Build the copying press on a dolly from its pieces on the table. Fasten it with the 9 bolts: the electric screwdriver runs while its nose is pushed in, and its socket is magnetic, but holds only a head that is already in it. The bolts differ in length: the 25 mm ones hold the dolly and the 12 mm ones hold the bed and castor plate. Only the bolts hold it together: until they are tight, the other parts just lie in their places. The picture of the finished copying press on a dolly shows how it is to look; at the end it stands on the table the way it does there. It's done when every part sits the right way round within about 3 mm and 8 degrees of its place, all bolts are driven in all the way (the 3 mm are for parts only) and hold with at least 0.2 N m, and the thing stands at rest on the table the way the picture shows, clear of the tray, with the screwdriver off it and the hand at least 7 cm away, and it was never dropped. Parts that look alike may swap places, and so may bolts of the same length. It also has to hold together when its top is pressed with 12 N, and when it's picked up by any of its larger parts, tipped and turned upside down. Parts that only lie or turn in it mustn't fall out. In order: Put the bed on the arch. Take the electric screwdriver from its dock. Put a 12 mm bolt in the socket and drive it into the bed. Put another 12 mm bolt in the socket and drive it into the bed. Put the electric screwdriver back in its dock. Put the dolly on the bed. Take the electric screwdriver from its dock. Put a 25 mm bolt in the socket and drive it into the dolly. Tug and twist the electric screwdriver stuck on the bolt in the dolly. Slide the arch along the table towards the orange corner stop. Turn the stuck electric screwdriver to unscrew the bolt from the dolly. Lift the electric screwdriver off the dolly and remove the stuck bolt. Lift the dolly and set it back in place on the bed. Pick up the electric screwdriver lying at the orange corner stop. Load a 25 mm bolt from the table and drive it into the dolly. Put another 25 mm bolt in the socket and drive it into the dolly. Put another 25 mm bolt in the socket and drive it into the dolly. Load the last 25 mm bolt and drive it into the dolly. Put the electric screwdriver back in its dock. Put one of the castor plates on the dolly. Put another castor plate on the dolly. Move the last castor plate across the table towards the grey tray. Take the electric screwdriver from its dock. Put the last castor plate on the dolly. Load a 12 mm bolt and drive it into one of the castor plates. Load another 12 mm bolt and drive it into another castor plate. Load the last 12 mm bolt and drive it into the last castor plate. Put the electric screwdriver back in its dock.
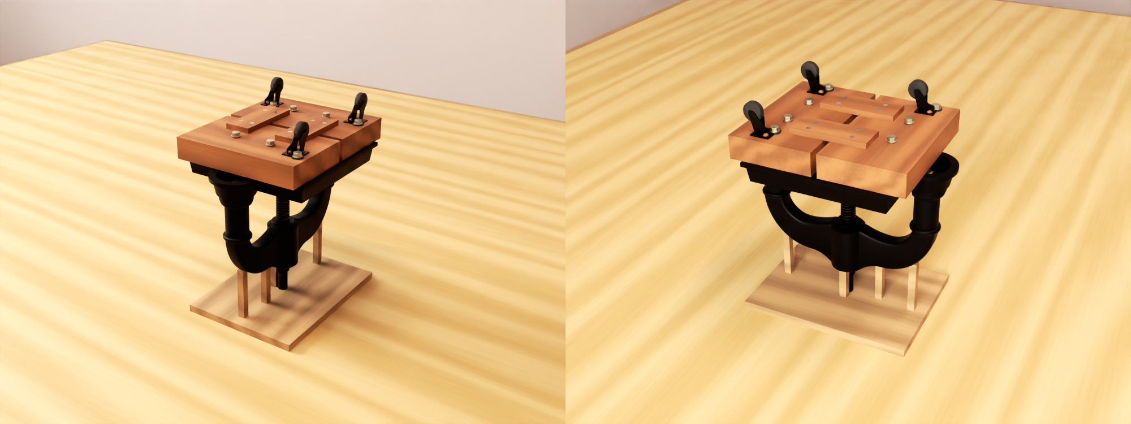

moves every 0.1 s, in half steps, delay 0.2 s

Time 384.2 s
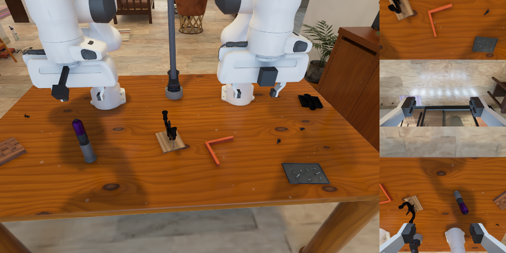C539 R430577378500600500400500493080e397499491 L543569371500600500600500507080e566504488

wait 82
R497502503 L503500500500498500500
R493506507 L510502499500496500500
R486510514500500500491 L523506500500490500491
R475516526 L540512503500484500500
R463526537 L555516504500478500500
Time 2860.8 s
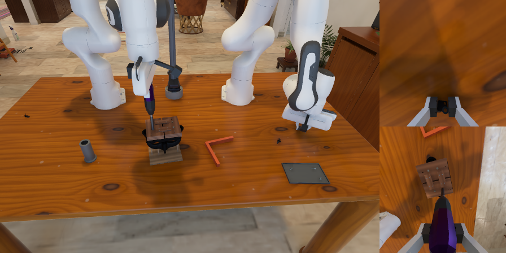C539 R469587405500600500497500400032e404499500 L634662449500600499413500548015e588514473

hold
hold
hold
R500508500
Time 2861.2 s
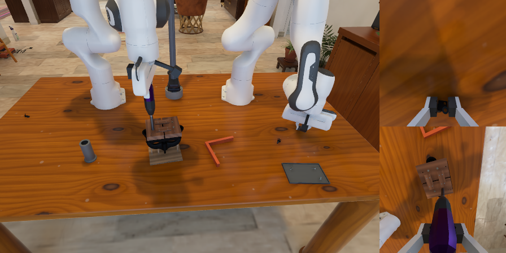C539 R469588405501600499497499400032e404499500 L634662449500600499413500548015e588514473

hold
hold
R500508503
hold
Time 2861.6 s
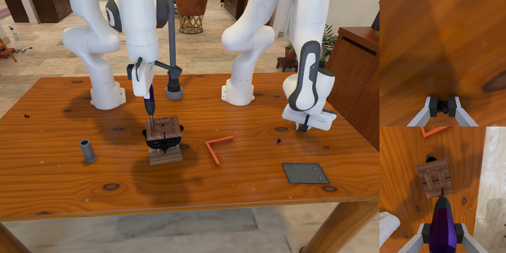C539 R469588405501600500498500400032e404499500 L634662449500600499413500548015e588514473

hold
hold
R499508501
hold
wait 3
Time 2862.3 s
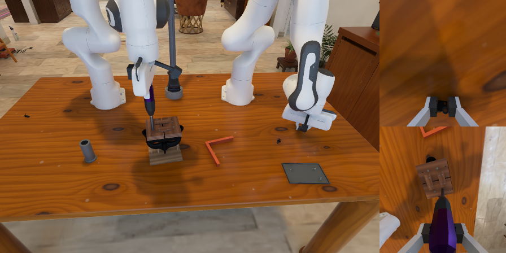C539 R469588405501600499497499400032e404499500 L634662449500600499413500548015e588514473

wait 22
R500504500
R500496500
R499490501
R499488501
R500486500
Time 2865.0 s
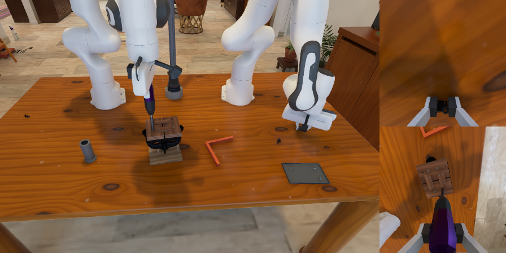C539 R469587405500600499497499400032e404499500 L634662449500600499413500548015e588514473

R501486499
R500494500
hold
hold
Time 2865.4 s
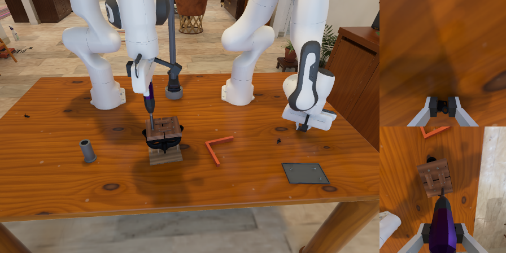C539 R469585405501600499497499400032e404499501 L634662449500600499413500548015e588514473

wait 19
R500496500
R497492500500502500500
R494486500500504500500
R482480499500508500500
R469476497500514500500
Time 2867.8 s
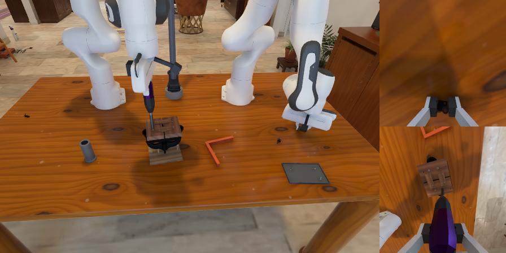C539 R468585406501600499496500400032e404499502 L634662449500600499413500548015e588514473

R450474499500522500500
R436476499500526500500
R422482499500528500500e503502545
R415488500501530501500
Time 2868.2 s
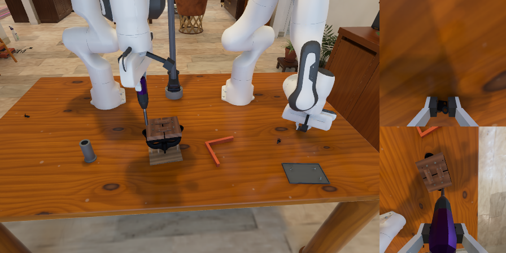C539 R460580405501600499483499401032e404498509 L634662449500600499413500548015e588514473

R414496499501532501500
R414504496501532501500
R414510496500532500500
R411514496499532501500
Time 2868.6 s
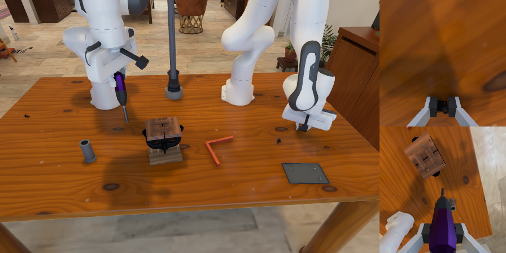C539 R442578405501600500461500408032e404499517 L634662449500600499413500548015e588514473

R412518498499532501500
R415522500501530501500
R418526500501530501500e509502503
R421530498500530500500
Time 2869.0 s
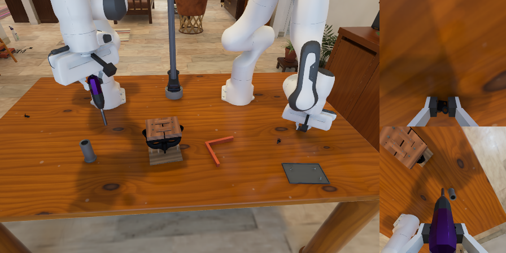C539 R423582405500600499440500420032e404499520 L634662449500600499413500548015e588514473

R434538496499528501500
R449546497500524500500
R465544499500518500500
R475536500500514500500
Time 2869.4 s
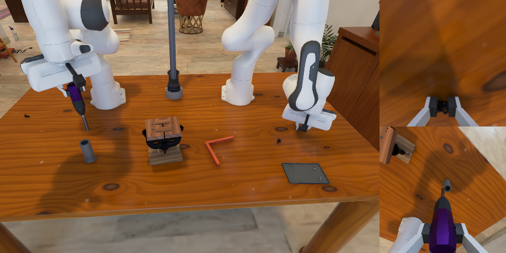C539 R408590404500600499424500435032e405499517 L634662449500600499413500548015e588514473

R487526501
R497516500499502501500
R500508500
hold
